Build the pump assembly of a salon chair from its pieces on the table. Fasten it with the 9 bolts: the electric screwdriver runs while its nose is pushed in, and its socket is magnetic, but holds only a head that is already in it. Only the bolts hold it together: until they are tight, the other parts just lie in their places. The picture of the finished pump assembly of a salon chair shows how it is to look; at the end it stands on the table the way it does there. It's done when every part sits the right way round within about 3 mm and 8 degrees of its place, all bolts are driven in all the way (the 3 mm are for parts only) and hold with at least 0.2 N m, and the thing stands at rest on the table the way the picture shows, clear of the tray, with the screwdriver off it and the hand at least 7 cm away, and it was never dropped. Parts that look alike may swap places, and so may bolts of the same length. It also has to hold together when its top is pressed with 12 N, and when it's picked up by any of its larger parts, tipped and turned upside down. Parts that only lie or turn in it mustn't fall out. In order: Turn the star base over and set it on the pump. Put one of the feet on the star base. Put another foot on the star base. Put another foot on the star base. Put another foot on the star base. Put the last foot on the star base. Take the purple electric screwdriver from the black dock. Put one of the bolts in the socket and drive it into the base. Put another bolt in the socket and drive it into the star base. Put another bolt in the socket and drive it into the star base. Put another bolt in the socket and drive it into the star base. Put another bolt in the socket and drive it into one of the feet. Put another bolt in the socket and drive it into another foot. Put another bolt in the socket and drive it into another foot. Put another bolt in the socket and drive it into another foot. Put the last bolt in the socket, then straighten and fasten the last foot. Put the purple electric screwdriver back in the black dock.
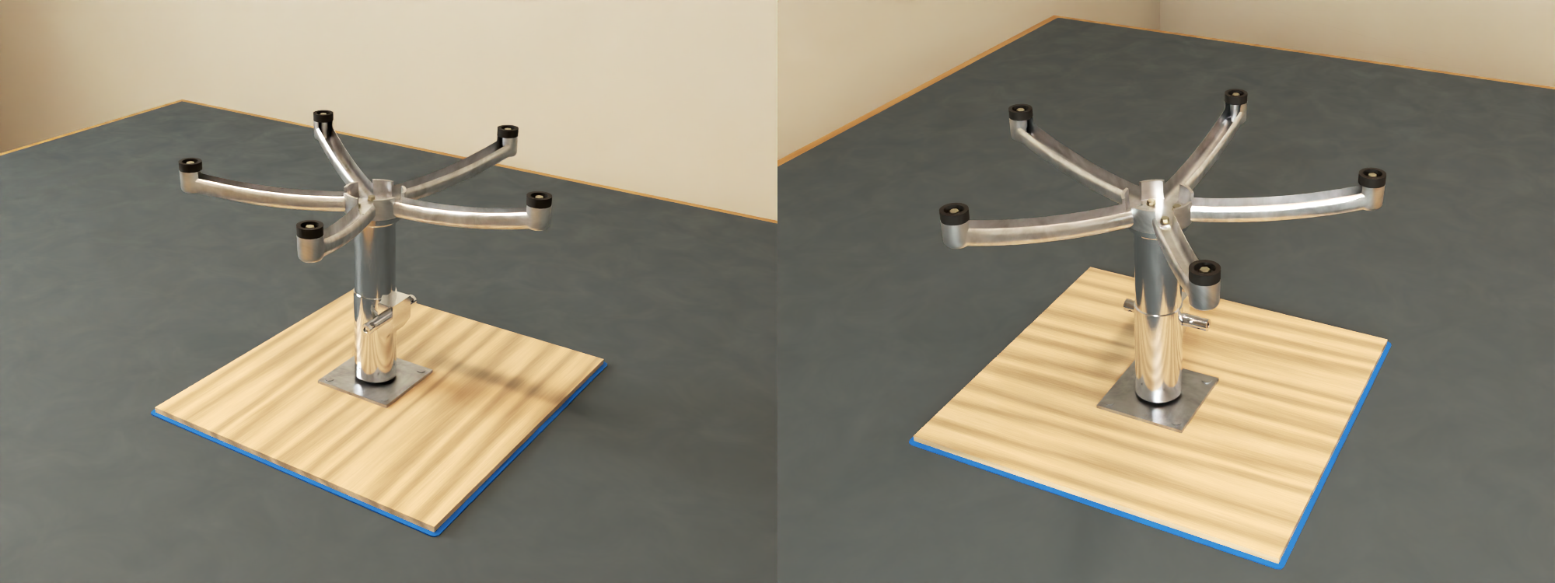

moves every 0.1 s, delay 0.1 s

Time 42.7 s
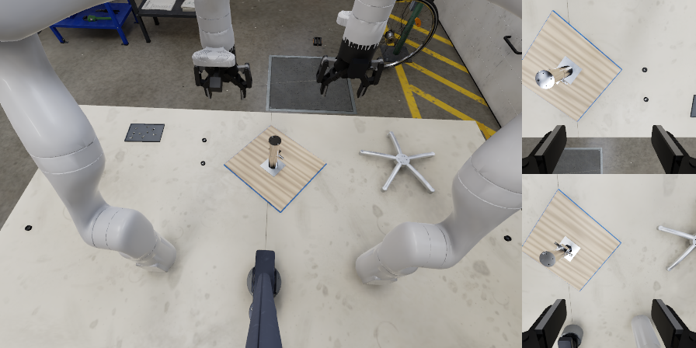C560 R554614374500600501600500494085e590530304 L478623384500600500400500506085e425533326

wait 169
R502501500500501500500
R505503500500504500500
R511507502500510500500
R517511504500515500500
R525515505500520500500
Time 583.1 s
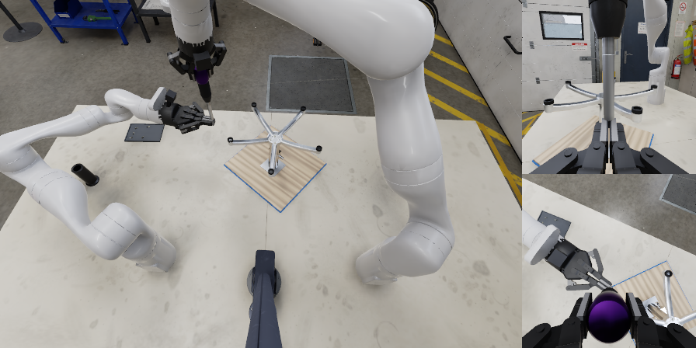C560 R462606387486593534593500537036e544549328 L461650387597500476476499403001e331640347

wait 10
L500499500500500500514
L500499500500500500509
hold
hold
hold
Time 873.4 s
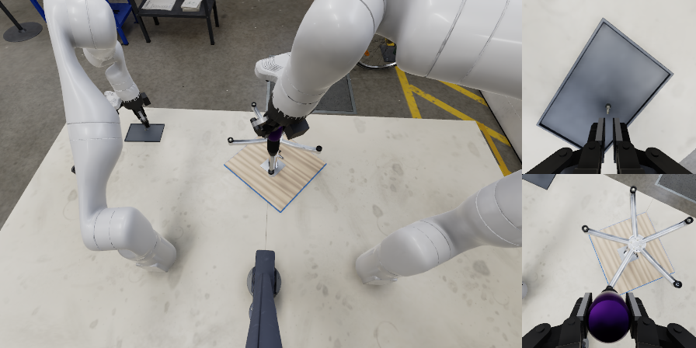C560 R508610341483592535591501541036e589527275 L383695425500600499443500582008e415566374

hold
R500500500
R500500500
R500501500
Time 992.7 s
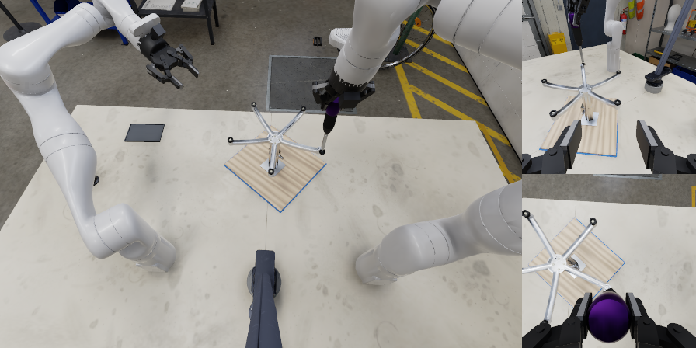C560 R546611362504594535600497498036e589528270 L450622401572537441437499422058e366593373

L546511486500499500494e505498502
L548511486
L548511486501500500487
L547511486
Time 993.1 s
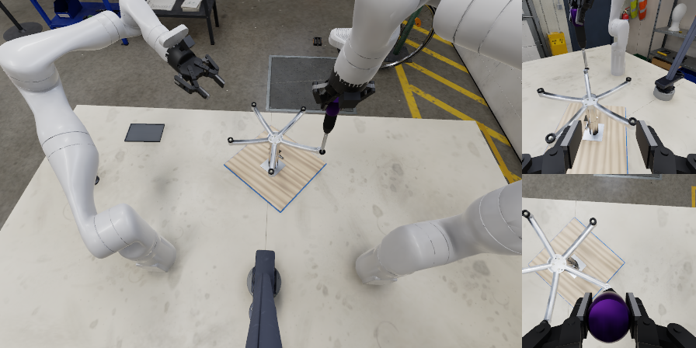C560 R546611362504594535600497498036e589528270 L470626395572537441437498422048e369592375

L547511486501500500496
L548511486500501500500
L549511485500502500496
L548512485501502501500
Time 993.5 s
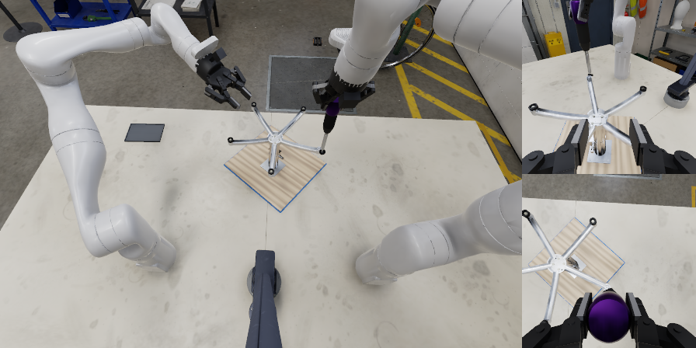C560 R546611362504594535600497498036e589528270 L491631389571537440436499424040e378592379

L547512485501503501496
L548512484501504500500
L547513484501504500500
L546512485501504501500
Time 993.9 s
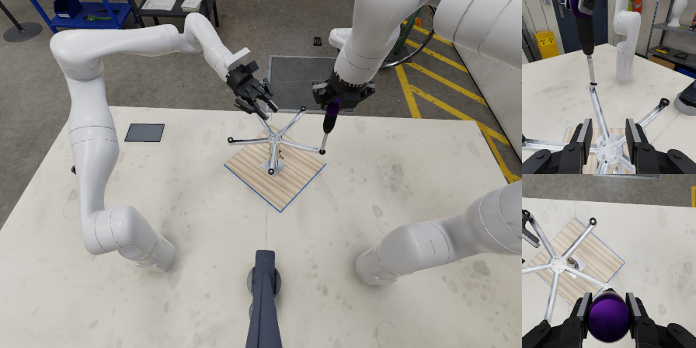C560 R546611362504594535600497498036e589528270 L511636381567538436431499427036e392593386

L546513484501504501500
L545514482501505500500
L542515482501506500503
L536514483501506501500
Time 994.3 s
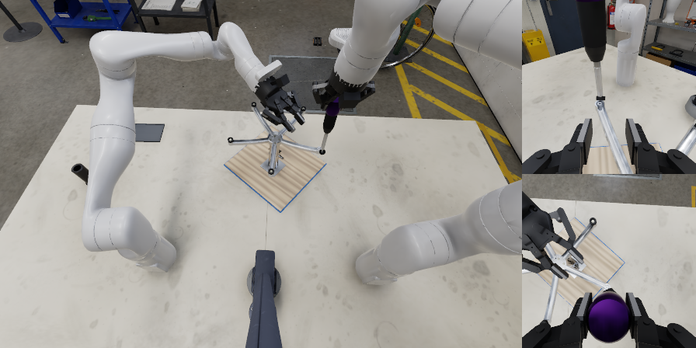C560 R546611362504594535600497498036e589528270 L530642374561539432426499433036e410597391

L527512486501504501500
L518508490501503500495
L509505495
L503502497
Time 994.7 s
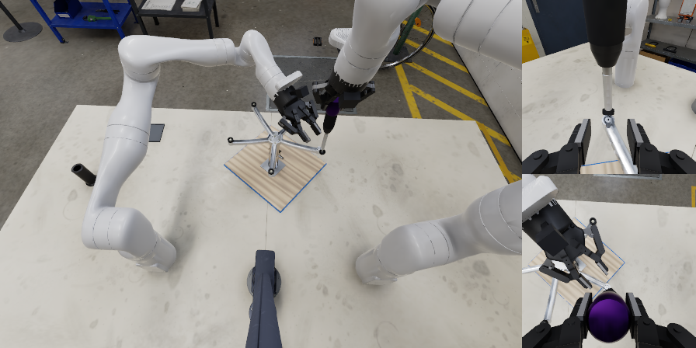C560 R546611362504594535600497498036e589528270 L541646368556541428421499438039e424600392

L501501500500500500505
hold
L500500500
hold
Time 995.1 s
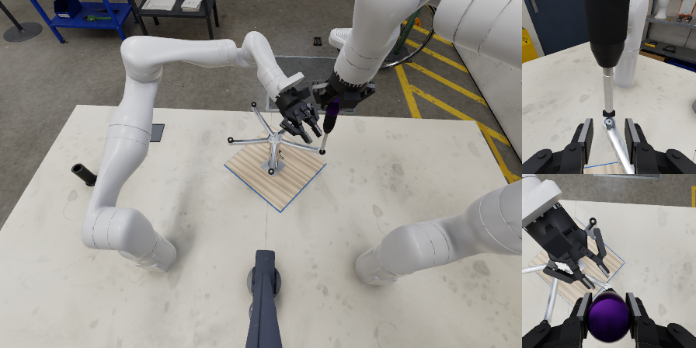C560 R546611362504594535600497498036e589528270 L541647368556541428421499438034e426601393

hold
hold
hold
hold
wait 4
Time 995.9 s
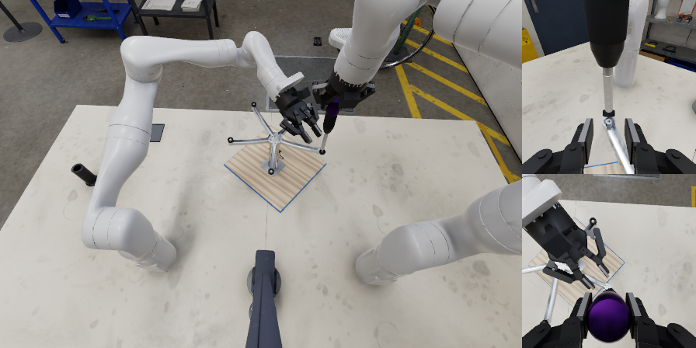C560 R546611362504594535600497498036e589528270 L541647368556541428421499438034e425601393

hold
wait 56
L501501499
L502502497500500500503
L505504494
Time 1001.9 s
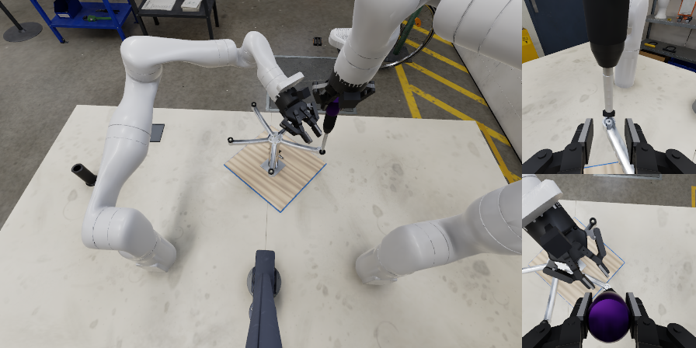C560 R546611362504594535600497498036e589528270 L541647368556541428421499438034e426601393

L507505491500500500494
L508506489
L508507489500500500491
L508506490
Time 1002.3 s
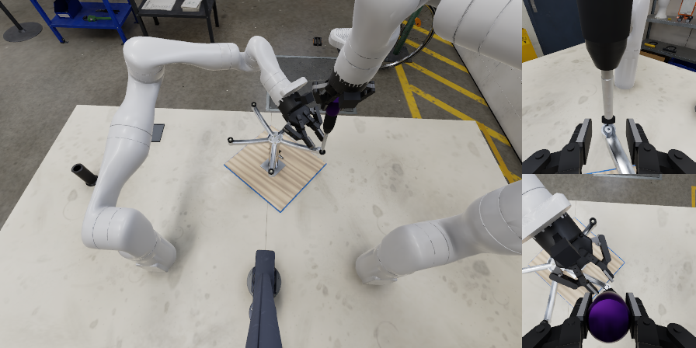C560 R546611362504594535600497498036e589528270 L544649364556541428421499438037e427601393

L507505491
L506503494
L503503496
L502502497
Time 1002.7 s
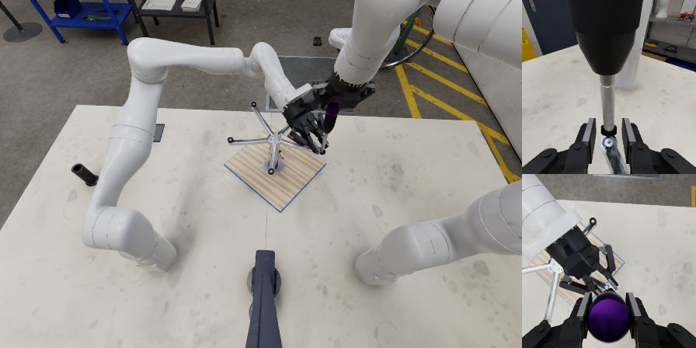C560 R546611362504594535600497498036e589528270 L547651360556540428421499438028e429602393

L502501498
hold
hold
hold
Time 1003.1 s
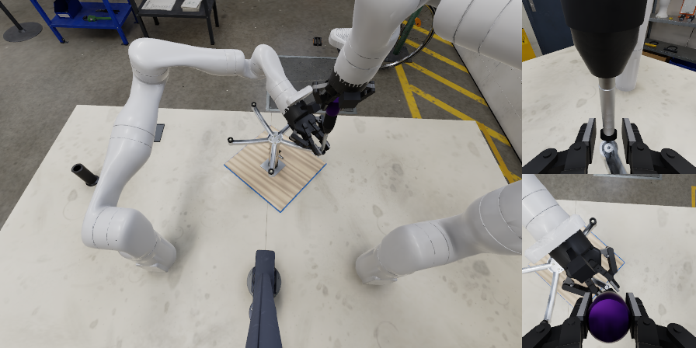C560 R546611362504594535600497498036e589528270 L548652359556540428421499438028e430602393

hold
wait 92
L500501500500500500472
hold
hold
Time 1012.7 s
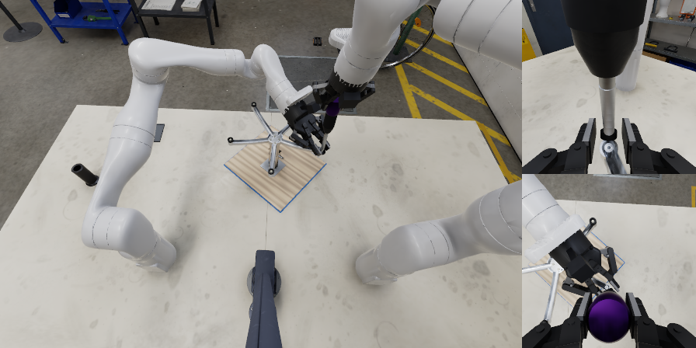C560 R546611362504594535600497498036e589528270 L548652359556541428421499438028e430602393

hold
R499502501
hold
hold
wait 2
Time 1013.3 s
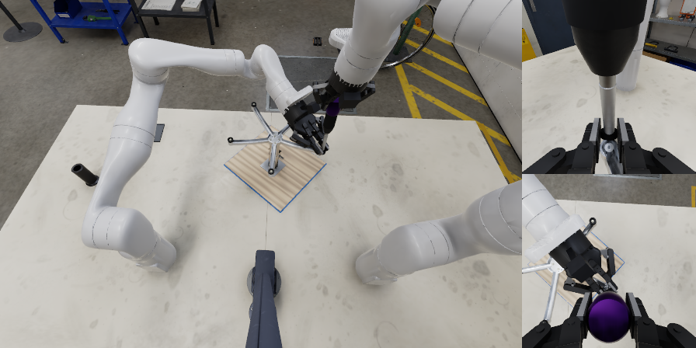C560 R546611362504594535600497498036e589528270 L548652360556540428421499438017e430602393

hold
hold
hold
hold
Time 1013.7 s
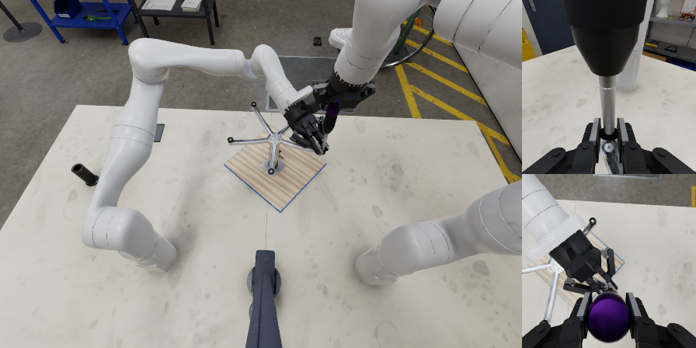C560 R546611362504594535600497498036e589528270 L548652360556540428421499438017e430602393

hold
hold
hold
hold
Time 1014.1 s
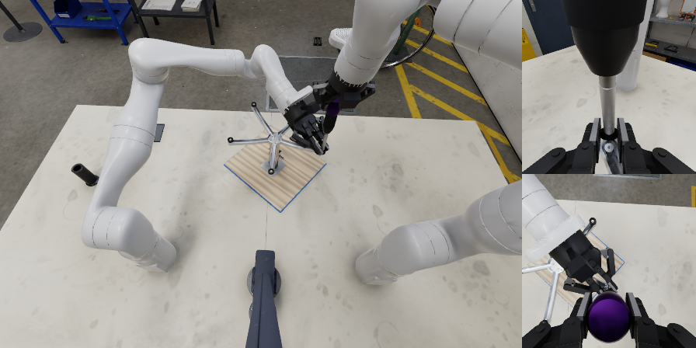C560 R546611362504594535600497498036e589528270 L548652360556541428421499438017e430602393

hold
hold
hold
hold
hold
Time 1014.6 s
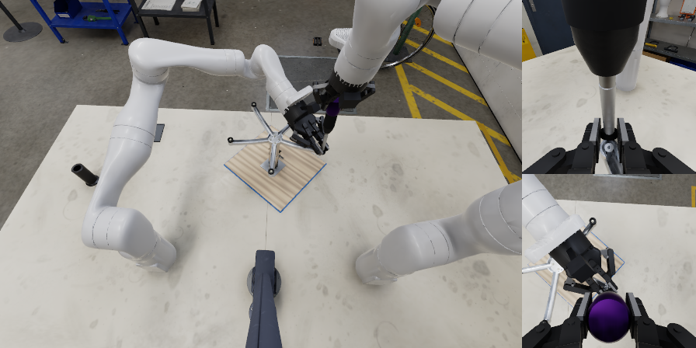C560 R546611362504594535600497498036e589528270 L548652360556541428421499438017e430602393

R500501500
R501499498
R501498498
R501497498
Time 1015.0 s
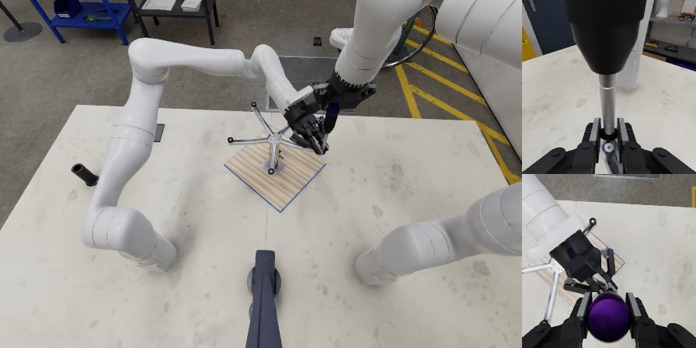C560 R546611362503593536600497498036e589528269 L548652359556541428421499438017e430602393

R501495499
R501494498
R502494499
R501493499
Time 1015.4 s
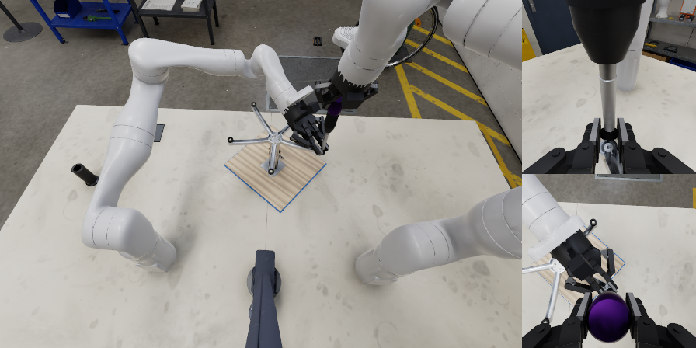C560 R547610361502593536600498498036e589528267 L548652359556540428421499438017e429602393

R500494499
R500495499
R502494500
R503491500
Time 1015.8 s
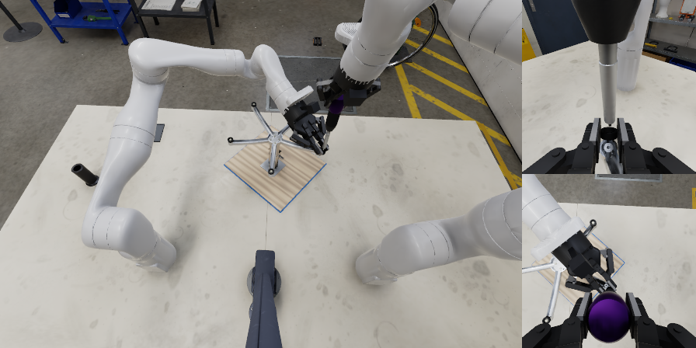C560 R547607360502593536600498498036e589528266 L548652359556540428421499438017e430602393

R504490500
R505491500
R506493500
R505495500
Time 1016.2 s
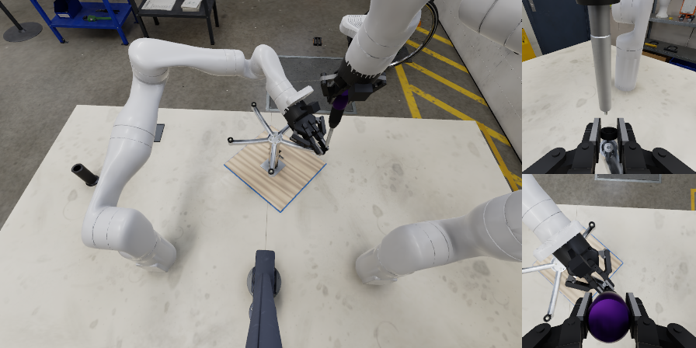C560 R549604360502593536600498498036e589528265 L548652359556540428421499438017e430602393

R503497500
hold
hold
hold
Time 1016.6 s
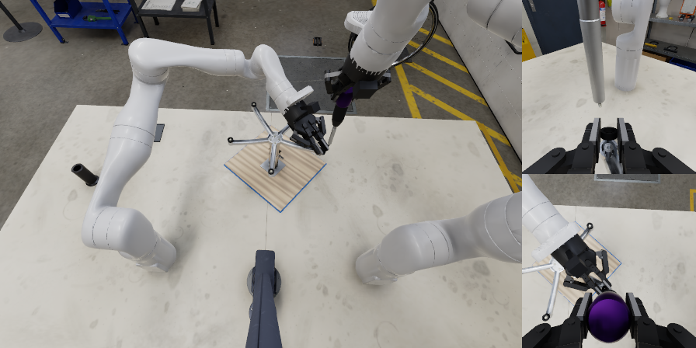C560 R550603360502593536600498498036e589528264 L548652359556540428421499438017e430602393

hold
hold
hold
hold
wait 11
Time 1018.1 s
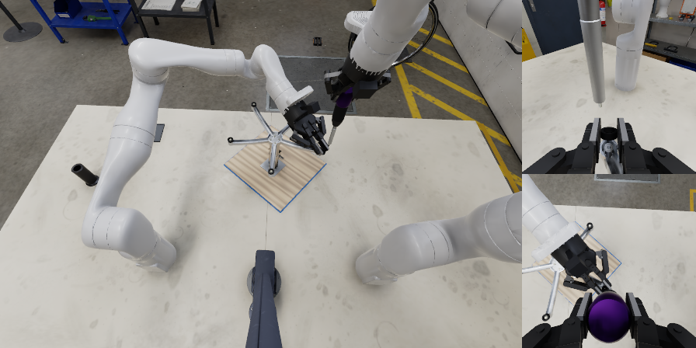C560 R550603360502593536600498498036e589528264 L548652359556540428421499438017e430602393

hold
hold
hold
hold
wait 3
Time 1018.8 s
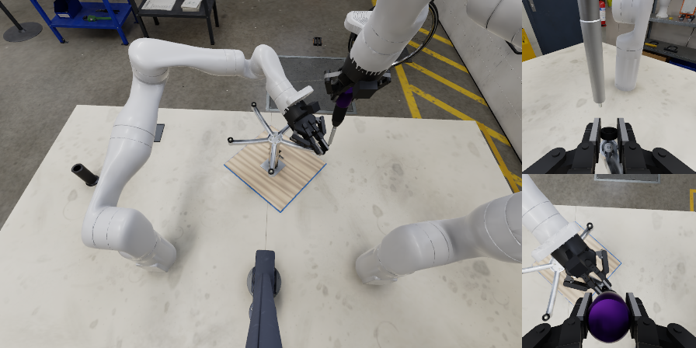C560 R550603360502593536600498498036e589528264 L548652359556540428421499438017e430602393

hold
hold
hold
hold
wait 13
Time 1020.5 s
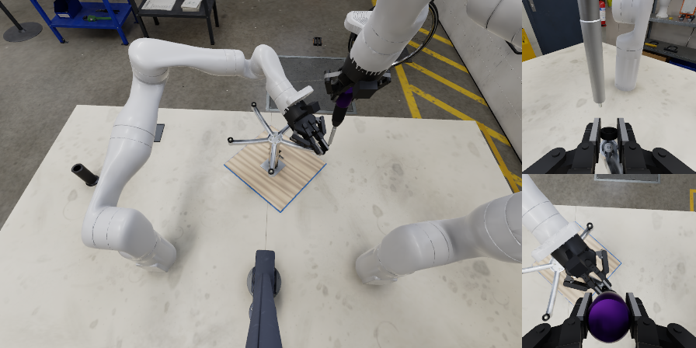C560 R550603360502593536600498498036e589528264 L548652359556540428421499438017e430602393

hold
hold
hold
hold
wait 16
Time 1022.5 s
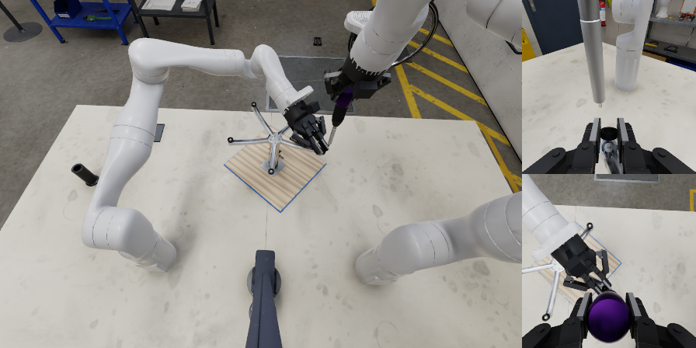C560 R550603360502593536600498498036e589528264 L548652359556540428421499438017e430602393

hold
hold
hold
hold
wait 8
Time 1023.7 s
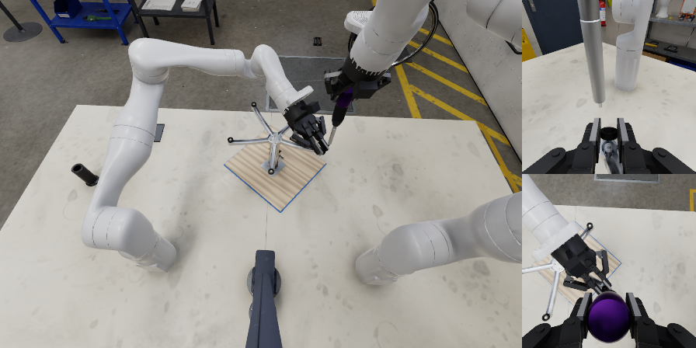C560 R550603360502593536600498498036e589528264 L548652359556540428421499438017e430602393

hold
L500499500
L500498500
L500497501498500499500
L499496502497501498500
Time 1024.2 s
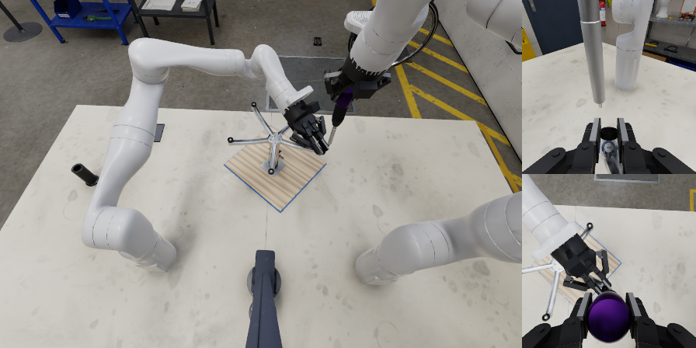C560 R550603360502593536600498498036e589528264 L548652359556540428421499438017e429602393

L498498503495502496500
L498497503494502495500
L497498504492502495500
L497498504492503494500
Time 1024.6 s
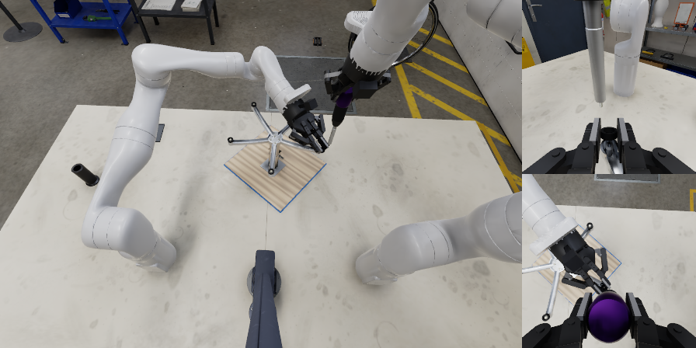C560 R550603360502593536600498498036e589528264 L547650361556533424420499440017e429608394

L497500504493503494500
L498499502494503495500
L499498501495502497500
L499499501497501498500
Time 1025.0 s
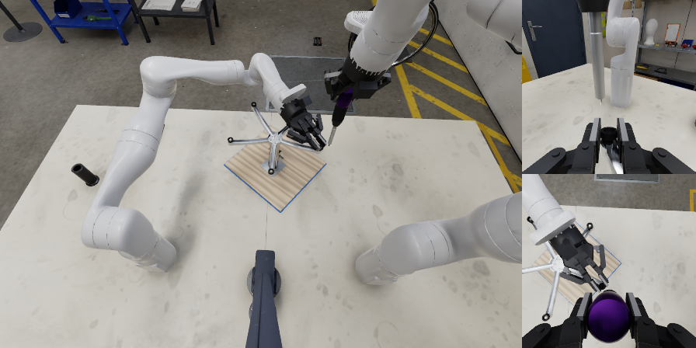C560 R550603360502593537600498498036e589528264 L546650362555520419418499443017e430618396

hold
hold
hold
hold
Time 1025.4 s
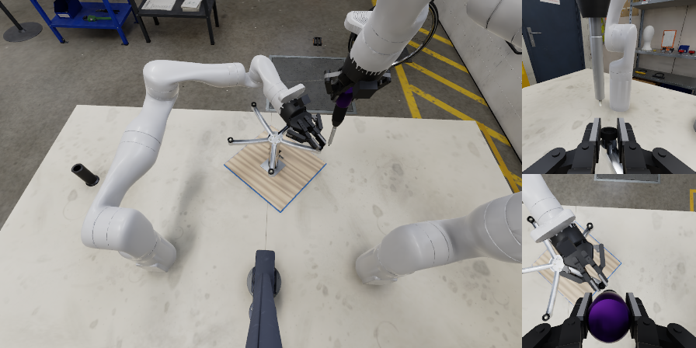C560 R550603360502593536600498498036e589528264 L546649362555517418417499444017e430620396

hold
hold
hold
hold
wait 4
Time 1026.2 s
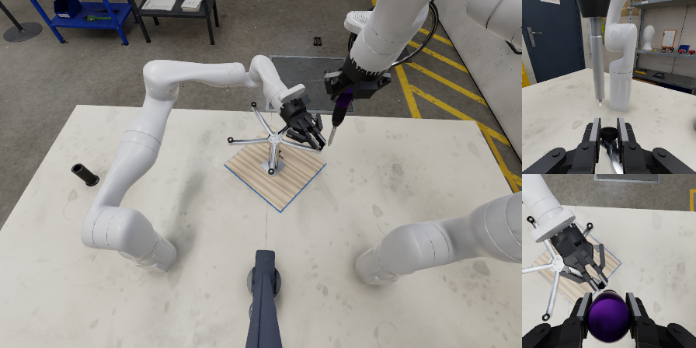C560 R550603360502593536600498498036e589528264 L546649362555517418417499444017e430620396

hold
hold
hold
hold
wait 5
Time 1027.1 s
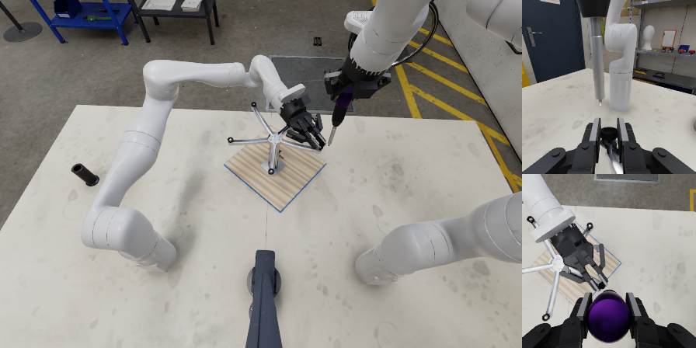C560 R550603360502593536600498498036e589528264 L546649362555517418417499444017e430620396

hold
hold
hold
hold
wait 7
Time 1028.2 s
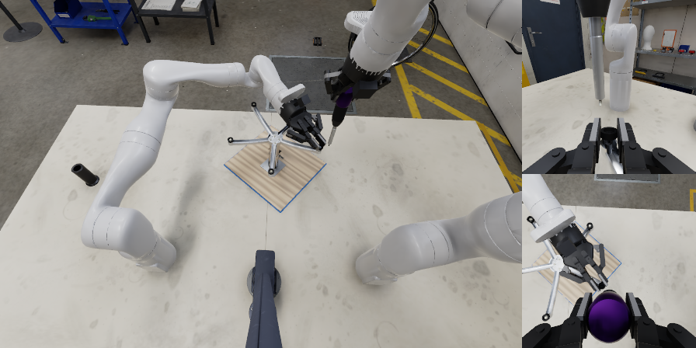C560 R550603360502593536600498498036e589528264 L546649362555517418417499444017e430620396

hold
hold
hold
hold
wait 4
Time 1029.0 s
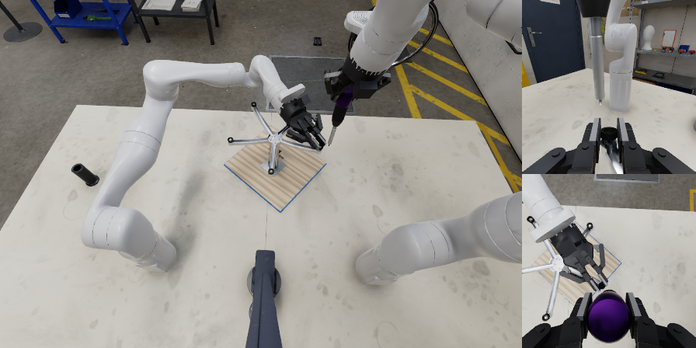C560 R550603360502593536600498498036e589528264 L546649362555517418417499444017e430620396

hold
hold
hold
hold
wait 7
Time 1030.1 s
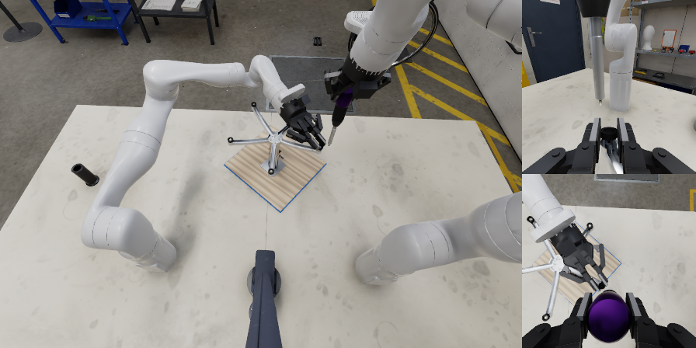C560 R550603360502593536600498498036e589528264 L546649362555517418417499444017e430620396

hold
hold
hold
hold
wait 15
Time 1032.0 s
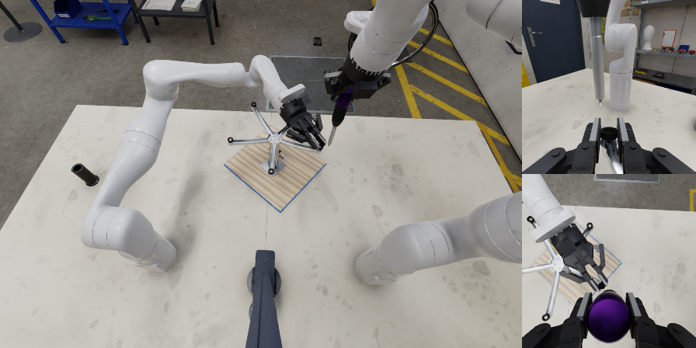C560 R550603360502593536600498498036e589528264 L546649362555517418417499444017e430620396

hold
hold
hold
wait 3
L500501500
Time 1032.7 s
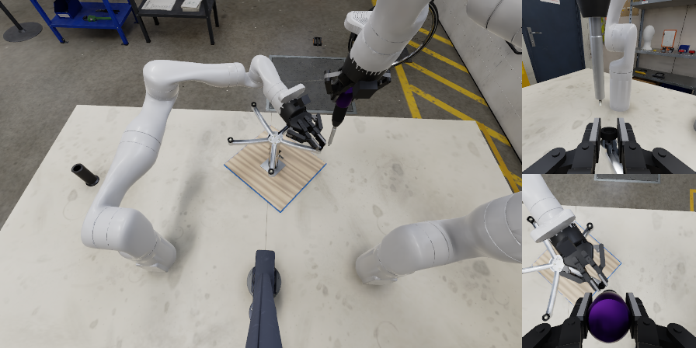C560 R550603360502593536600498498036e589528264 L546649362555517418417499444017e430620396

hold
L500502500
L500502500
L500503500
hold
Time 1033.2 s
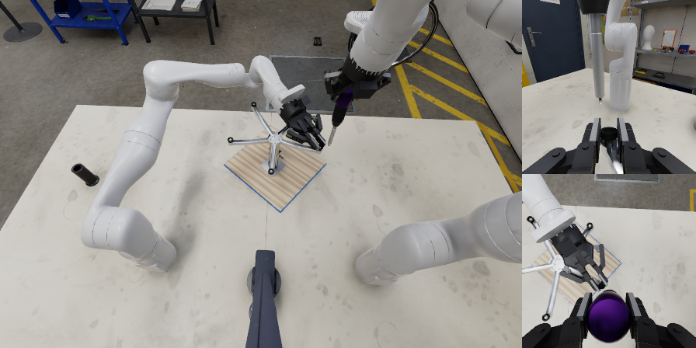C560 R550603360502593536600498498036e589528264 L546650362555517418417499444017e430621396

L500502500
hold
hold
hold
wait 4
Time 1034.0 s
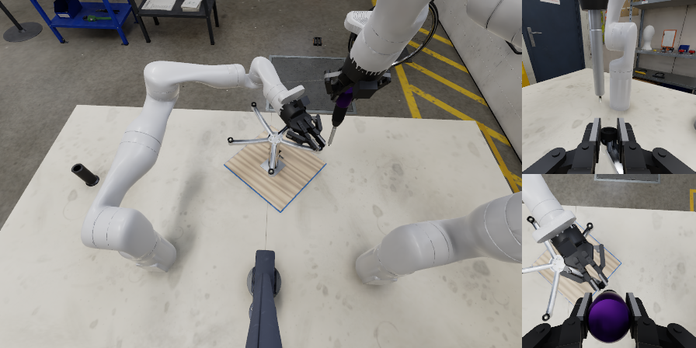C560 R550603360502593536600498498036e589528264 L546651362555517418417499444017e430621396

hold
hold
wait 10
L500502500500500501515
L500502500500500501511e500504500
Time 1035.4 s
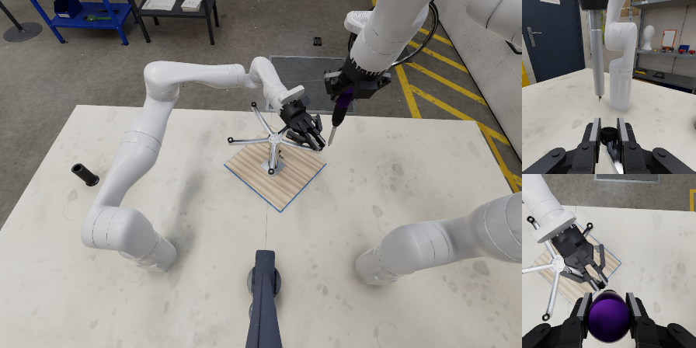C560 R550603360502593536600498498036e589528264 L546651362555517418417499444017e430621396

L500502500500500500500
hold
hold
hold
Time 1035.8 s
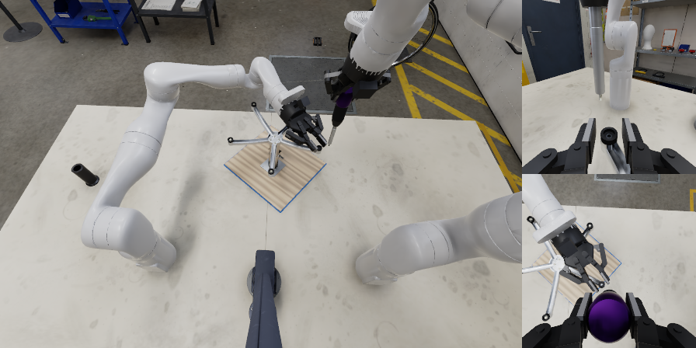C560 R550603360502593536600498498036e589528264 L546651362555518418417499444028e430622397

hold
hold
hold
hold
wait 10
